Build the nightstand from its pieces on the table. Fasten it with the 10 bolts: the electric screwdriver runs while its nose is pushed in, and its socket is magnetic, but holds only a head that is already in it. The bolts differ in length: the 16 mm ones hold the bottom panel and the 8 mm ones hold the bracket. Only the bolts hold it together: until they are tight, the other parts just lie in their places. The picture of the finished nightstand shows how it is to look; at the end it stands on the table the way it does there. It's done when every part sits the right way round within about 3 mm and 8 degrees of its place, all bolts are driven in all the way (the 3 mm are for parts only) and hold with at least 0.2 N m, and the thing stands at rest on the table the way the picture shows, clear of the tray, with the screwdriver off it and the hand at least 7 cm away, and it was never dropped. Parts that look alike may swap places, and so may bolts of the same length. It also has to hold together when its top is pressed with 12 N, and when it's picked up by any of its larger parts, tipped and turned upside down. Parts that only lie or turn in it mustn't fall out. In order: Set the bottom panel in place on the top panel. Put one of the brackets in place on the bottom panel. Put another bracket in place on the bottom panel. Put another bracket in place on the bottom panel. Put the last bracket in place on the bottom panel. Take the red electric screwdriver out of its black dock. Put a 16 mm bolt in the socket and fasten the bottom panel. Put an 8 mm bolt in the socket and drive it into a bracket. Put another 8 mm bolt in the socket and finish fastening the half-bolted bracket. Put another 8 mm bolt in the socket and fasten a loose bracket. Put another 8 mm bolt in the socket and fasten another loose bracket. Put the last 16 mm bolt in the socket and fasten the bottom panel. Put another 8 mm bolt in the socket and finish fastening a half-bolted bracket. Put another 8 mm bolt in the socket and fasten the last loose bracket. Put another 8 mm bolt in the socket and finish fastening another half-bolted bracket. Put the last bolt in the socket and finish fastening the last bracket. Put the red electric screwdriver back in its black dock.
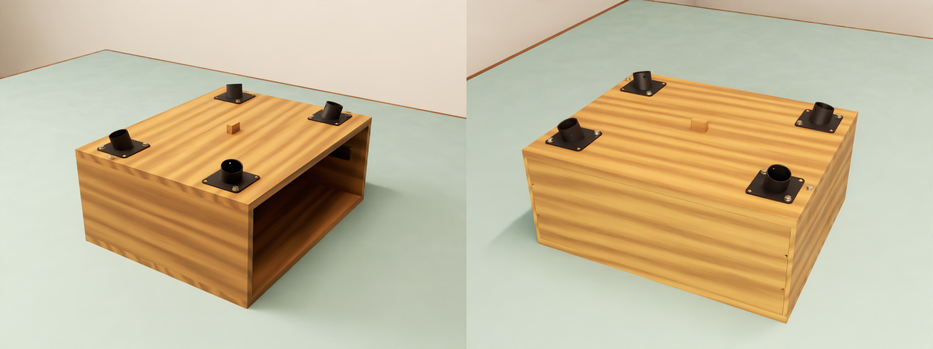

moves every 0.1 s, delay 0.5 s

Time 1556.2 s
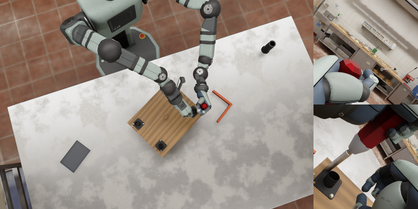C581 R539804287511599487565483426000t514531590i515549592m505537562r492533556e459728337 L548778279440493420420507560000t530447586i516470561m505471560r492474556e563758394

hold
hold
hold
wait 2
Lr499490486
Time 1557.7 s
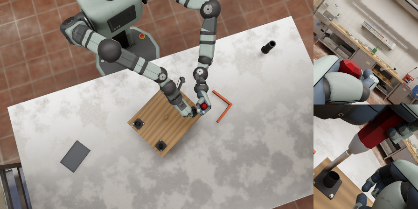C581 R538804287511599487565483426000t514531590i515549592m505537562r492533556e459728337 L548778279439493421420507560000t530447586i516471560m504472559r493475556e563758394

L499477501r499490487
L498474502m501490489
L497482502i502491487
L498489501
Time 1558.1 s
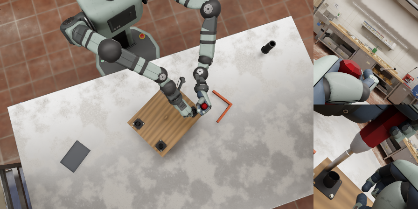C581 R539804286511599487565483426000t514531590i515549592m505537562r492533556e459728337 L548777279439494421420507560000t530447586i516471560m504472559r493475556e563757394

L499495500
hold
hold
hold
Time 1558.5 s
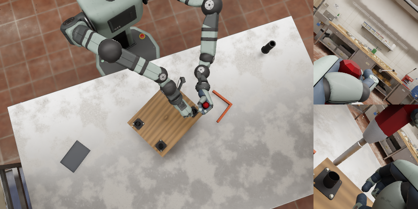C581 R539804287511599487565483426000t514531590i515549592m505537562r492533556e459727337 L548769279439492421420506560000t530447586i516471560m505472559r492475555e563753396

hold
hold
hold
hold
Lm500490490
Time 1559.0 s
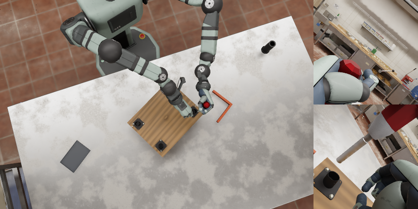C581 R539804286511599487565483426000t514531590i515549592m505537562r492533556e459728337 L548767279439493421420506560000t530447586i516471560m505472559r492475555e563751397

hold
hold
hold
hold
hold
hold
Lm499491489
hold
hold
hold
hold
hold
hold
Lm500490489
hold
hold
Lm501490489
Lr499490488
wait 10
Lm500490490
hold
hold
hold
Lm499491489r500490487
hold
hold
hold
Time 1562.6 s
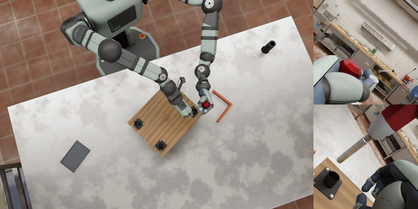C581 R539804286511599487565483426000t514531590i515549592m505537562r492533556e459728337 L548767279439493421420506560000t530447586i516471560m504472559r493475556e563751397

hold
hold
hold
Lm500491489r499490487
hold
hold
Lm501490489
hold
hold
hold
Li501491488
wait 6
Lm500491489
hold
hold
R496498500t500496500i499503500 L500499503500499499500
R492497500500499500500t500493501i499507500 L505499506500498500500
R484495499501499501500t500490501i499510500 L513500512500496500500i502491487m499490489
R474492497501499501500t499489500i498511500 L521501519500493499500r499490487
R465489496501498501500t499488500i499511500 L527502526501490499500
R459487496502498502500 L532502530501489500500
R456486495503498502500 L535503531500488500500
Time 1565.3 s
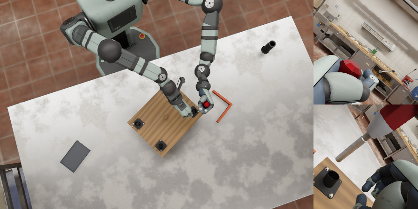C581 R538804286511599487565483426002t514529590i515550592m505537562r492533556e459727337 L549768279440493420420507559000t530447586i516471560m505472559r493475556e563751397

R455486495503497502500 L538504532500487500500
R454487494503497503500 L537504531501488500500m501491489
R454486494503498503500 L537503532501488500500
R454486495502498502500 L536502532500488499500
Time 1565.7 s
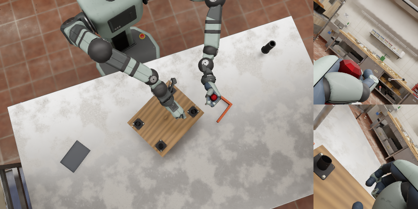C581 R527801285509599489567486427021t514516591i514563592m505537562r492533556e451721335 L560769288450493414413506550000t530447586i516471560m504472559r492475556e567751404

R454486495502498502500 L536503532500488499500e506508524
R454486495503498502500 L536503531500488500500
R454486494503497503500 L537504531501487500500
R457488495502497503500 L537503531501487500500
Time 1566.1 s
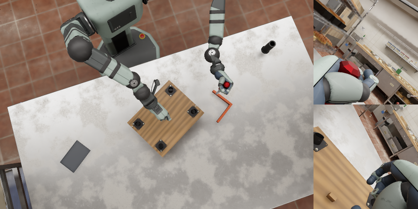C581 R508795283506600493570491429026t513513591i514566592m505537562r492533556e435713333 L577771301466493406406505533000t530447586i516471560m504472560r492475556e571751416

R463489496502498502500 L537502531500488500500
R471491497 L537502531500488500500
R480494497501499501500 L539503532501487500500
R488497499 L539503531501487500500
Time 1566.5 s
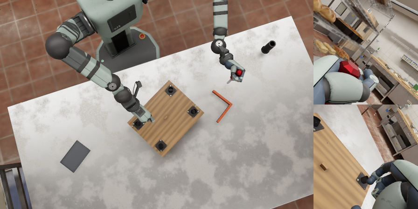C581 R488789280503600497572495431026t513513591i514566592m505537562r492533556e419707334 L594773314484493402401506516000t530447586i516471560m504472560r492475556e574754427

L538504530500488500500
L537504530500488500500
L537504530501487500500
L536503530501487500500
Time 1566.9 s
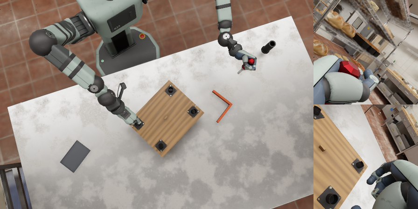C581 R474785279501600499574499433026t513513591i514566592m505537562r492533556e406706336 L611774327502493400400506497000t530447586i516471560m504472560r492475556e574756436

L535503530500487500500m501491489
L535503531500487500500e500507503
L536503531501488501500
L537503531501488501500
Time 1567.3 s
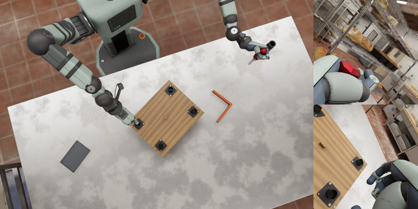C581 R473785278500600500575500433026t513513591i514566592m505537562r492533556e404705336 L629777340520493402402505479000t530447586i516471560m504472560r492475556e574758442

L536502530500487500500
L534504528500488500500
L532504525501489500500
L526505521501491500500
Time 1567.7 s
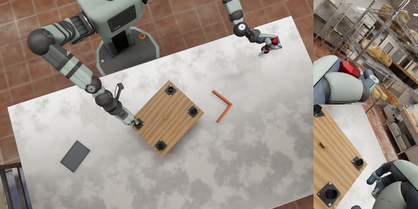C581 R473785278500600500575500433026t513513591i514566592m505537562r492533556e404706337 L646779353539493408408505461000t530447586i517471560m505472560r492475556e574760444

L517508515500493500500
L508509509500496501500
L502509504
L499508501
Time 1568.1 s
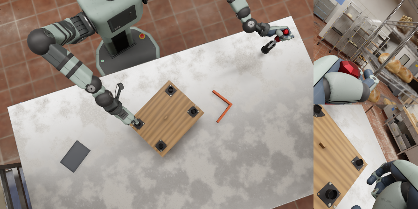C581 R473785279500600500575500433026t513513591i514566592m505537562r492533556e404706337 L663781366554493416416505446000t530447586i517471560m505472560r492475556e574762443

L498507500
L498504500
L498502501
L498500501
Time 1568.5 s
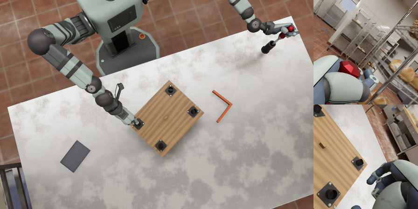C581 R473785278500600500575500433026t513513591i514566592m505537562r492533556e404706337 L671786371561494421421504439000t530447586i517471560m505472560r492475556e575764439

hold
hold
Lm500491489
hold
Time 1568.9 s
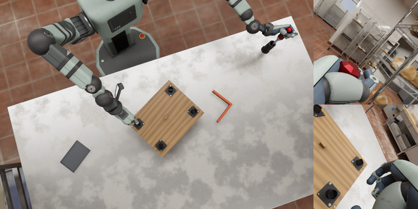C581 R473785278500600500575500433026t513513591i514566592m505537562r492533556e404706337 L671789371561494421421504439000t530447586i517471560m505472560r492475556e575766437

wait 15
Li501491487
hold
hold
L498500501
L498504501
L498510500
L498516500
L498521500
L499522501501499500500
L498521500
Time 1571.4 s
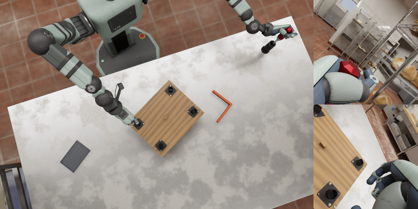C581 R473785279500600500575500433026t513513591i514566592m505537562r492533556e404706337 L671790371561494421421504439000t530447586i516471560m504472560r492475556e575766437

L498519501
L498514501
L498509501
L498506500
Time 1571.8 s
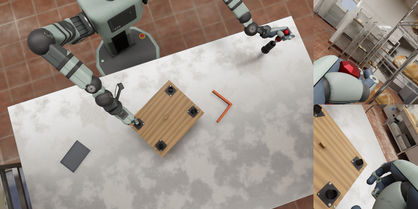C581 R473785278500600500575500433026t513513591i514566592m505537562r492533556e404706337 L671797371561494421421504439000t530447586i516471560m504472560r492475556e575769434

L499504500
hold
hold
Li502491487
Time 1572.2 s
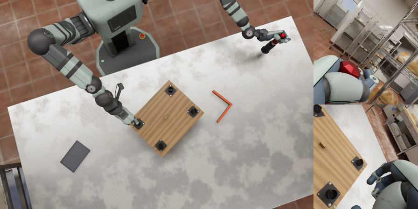C581 R473785278500600500575500433026t513513591i514566592m505537562r492533556e404706337 L671806371561494421421504438000t530447586i516471560m504472560r492475556e575774430

hold
hold
hold
hold
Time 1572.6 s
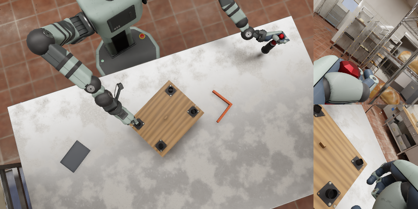C581 R472785279500600500575499433026t513513591i514566592m505537562r492533556e404706337 L670808371562494421422504438000t530447586i516471560m504472560r492475556e575776429

hold
L499501501
hold
L499500501
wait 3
L499499501m501491488
L500498500
hold
L498497501
L498496500
L499497500
L499498500m500491489
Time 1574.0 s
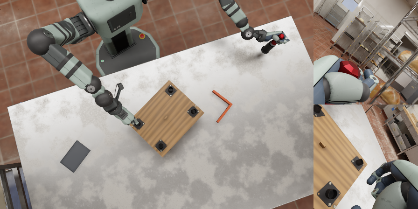C581 R472785278500600500575500433026t513513591i514566592m505537562r492533556e404706337 L670808371562495421422504438000t530447586i517471560m505472559r493475556e575775429

L498499500
L498500500
hold
L498501499
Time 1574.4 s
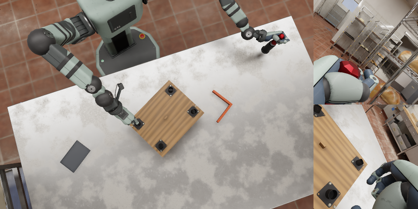C581 R473785278500600500575500433026t513513591i514566592m505537562r492533556e404706337 L671808371562495422422504438000t530447586i517471560m505472559r493475555e575775429

L499500499
L498499500
L498498501i501491488
L499498501
L500496502
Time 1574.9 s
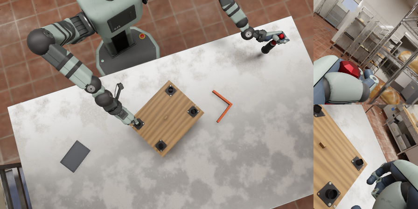C581 R472785279500600500575500433026t513513591i514566592m505537562r492533556e404706337 L670808371562494421422504438000t530447586i517471560m505472559r493475555e575775429

L500497502
Lr500490488
L499496501m501490490
L499497500
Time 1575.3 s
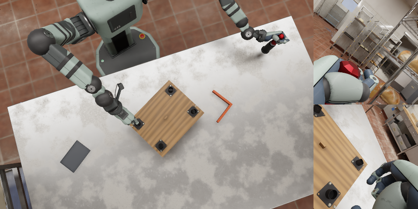C581 R473785278500600500575500433026t513513591i514566592m505537562r492533556e404706337 L670808371561495421421505438000t530447586i516471560m505472559r493475555e575775429

L499498500
L498500500r499490488
Lm500491489
L499501500
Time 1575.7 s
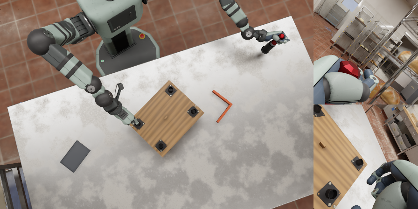C581 R472785278500600500575500433026t513513591i514566592m505537562r492533556e404706337 L671807371562494421421504438000t530447586i516471560m505472559r493475556e575775429

L500500500
Li502491487
L499500501
L498500501
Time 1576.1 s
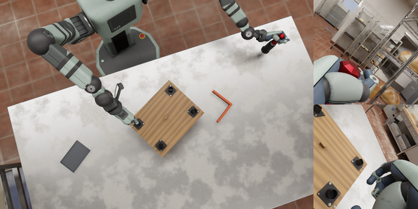C581 R472785279500600500575500433026t513513591i514566592m505537562r492533556e404706337 L670807371562494422422504438000t530447586i516471560m505472560r493475556e575775429

hold
hold
L499499501
L500498500m500491489r498490488
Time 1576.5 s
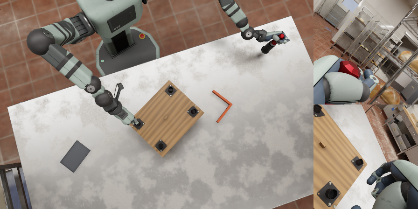C581 R472785279500600500575500433026t513513591i514566592m505537562r492533556e404706337 L671808371562495422422504438000t530447586i516471560m505472560r493475556e575775429

L500497499
L500497499
L499496499
Lr499490488
L498497500
L498498500
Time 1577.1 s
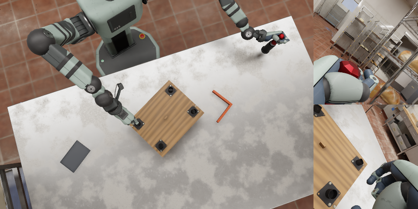C581 R472785278500600500575500433026t513513591i514566592m505537562r492533556e404706337 L671808371562495421422504438000t530447586i517471560m505472560r493475556e575775429

L498499500
hold
L499500499
hold
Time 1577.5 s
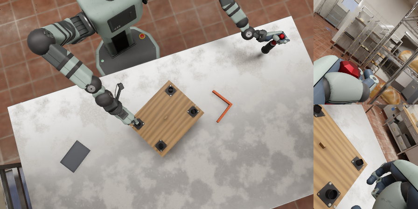C581 R473785279500600500575500433026t513513591i514566592m505537562r492533556e404706337 L671808371562495422422504438000t530447586i517471560m505472560r492475556e575775429

L499501500
Lr500490488
L498500500
L499499499i501491487
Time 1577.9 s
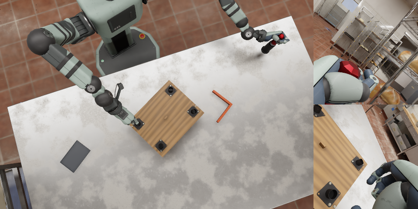C581 R472785279500600500575500433026t513513591i514566592m505537562r492533556e404706337 L670808371562495421422504438000t530447586i517471560m505472560r492475556e575775429

L498498499
hold
L499498500
hold
L498499500
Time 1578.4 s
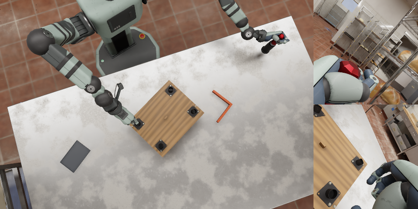C581 R472785279500600500575500433026t513513591i514566592m505537562r492533556e404706337 L670808371562495421421505438000t530447586i517471560m505472560r493475556e575775429

hold
L499500500
L498499499r499490487
L496498500
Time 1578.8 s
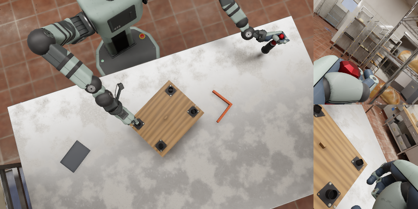C581 R473785279500600500575500433026t513513591i514566592m505537562r492533556e404706337 L670808371561495421421505438000t530447586i516471560m505472560r493475556e575775429

L497498500
L498497500
L498497501
L498497501i502491487m500491488
L498498501
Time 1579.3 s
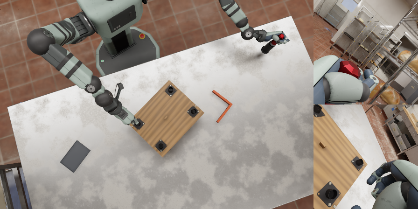C581 R472785279500600500575500433026t513513591i514566592m505537562r492533556e404706337 L670808371561495421421505438000t530447586i516471560m505472560r493475556e575775429

hold
L498499500r498490487
L498500501
hold
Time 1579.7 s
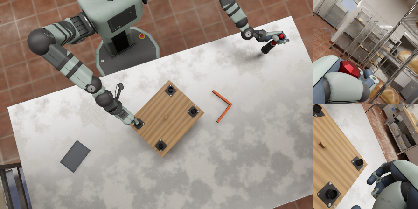C581 R473785278500600500575500433026t513513591i514566592m505537562r492533556e404706337 L670808371561494421421505439000t530447586i516471560m504472560r493475556e575775430

hold
L498499502r499490487
L499498503
Lm501491489
L499497503
L499496503
L499497502r500490487
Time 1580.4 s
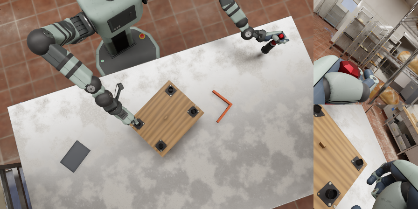C581 R472785278500600500575500433026t513513591i514566592m505537562r492533556e404706337 L670808371561494421421505438000t530447586i517471560m504472559r492475556e575775429

L499498502
L499499501
L499500501
L499500502
Li501491487
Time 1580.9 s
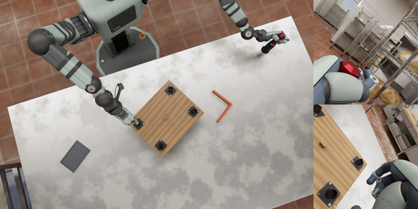C581 R473785278500600500575500433026t513513591i514566592m505537562r492533556e404706337 L670807371561494421421504438000t530447586i517471560m505472559r492475556e575775430

L500499503m500491489
L500498502
hold
L499499501
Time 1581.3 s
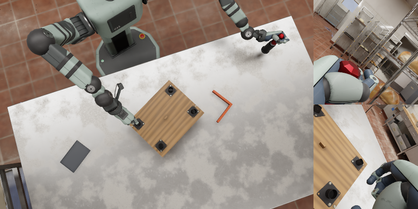C581 R472785278500600500575500433026t513513591i514566592m505537562r492533556e404706337 L670808371562494421422504438000t530447586i517471560m505472559r493475556e575775429

Lr499490487
L499500501
hold
L499501501
hold
L499500501r498490488
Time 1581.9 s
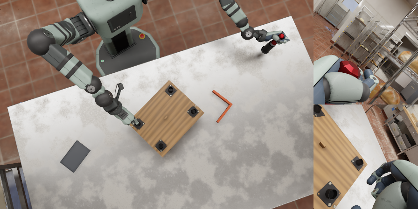C581 R472785278500600500575500433026t513513591i514566592m505537562r492533556e404706337 L670808371562494422422504438000t530447586i516471560m505472559r493475556e575775429

L501498501
L501498502
L499499502
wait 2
L498499501r499490488
hold
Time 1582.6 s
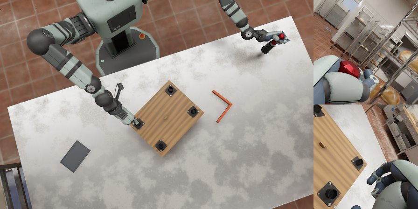C581 R472785278500600500575500433026t513513591i514566592m505537562r492533556e404706337 L671808371562495421422504438000t530447586i516471560m505472559r492475556e575775429

L500498501
L501497500
L501497500i502491487r500490488
L501496500
L499496500
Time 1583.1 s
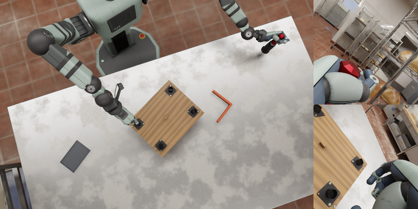C581 R472785278500600500575500433026t513513591i514566592m505537562r492533556e404706337 L670808371562495422422504438000t530447586i516471560m505472559r492475556e575775429

L498497500
Lm500490489
L499498500
L499499500
hold
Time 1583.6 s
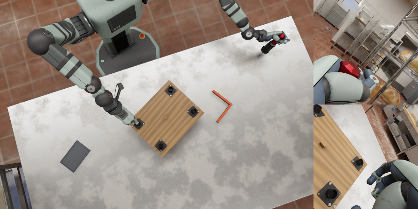C581 R472785279500600500575500433026t513513591i514566592m505537562r492533556e404706337 L671808371562495422422504438000t530447586i517471560m505472559r493475556e575775429

L500499499r499490488
L501498498
L499497498
L498498499
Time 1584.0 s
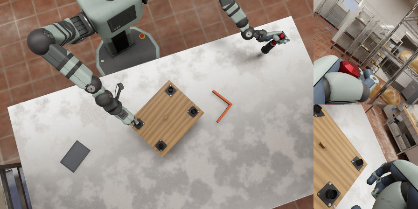C581 R473785279500600500575500433026t513513591i514566592m505537562r492533556e404706337 L671808371562495422422504438000t530447586i517471560m505472559r493475556e575775429

L498498500i501491487
hold
L498499500
L498500500
